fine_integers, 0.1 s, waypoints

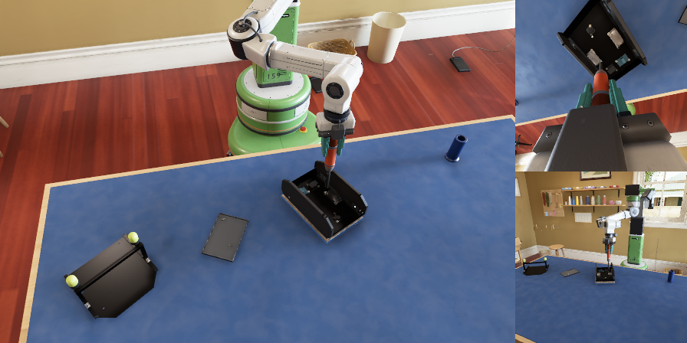R 894 -59 965, 6 2 -100, -9 -100 -2, 30. Base. Camera 1664 -425 1819, -65 13 -75, 19 98 0
89398,-5935,96538,-31146,1470,-965,3012,0,0,0

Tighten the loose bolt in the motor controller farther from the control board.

89521,-6158,96368,-31126,1493,-953,0,-16,22,0
